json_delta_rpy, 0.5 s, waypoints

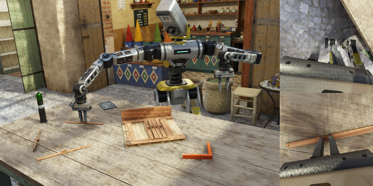R 283 -693 19, 0 0 -100, -37 -93 0, 17. L 331 199 152, 1 0 -100, -18 -98 0, 32. Base. Camera 1886 -528 677, -95 12 -30, 14 99 -6

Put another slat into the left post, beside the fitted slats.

{"right": {"position": {"x": 17.2, "y": 14.8, "z": 52.6}, "rotation": {"roll": 0.0, "pitch": -0.1, "yaw": 2.9}, "grip": 0.09}}
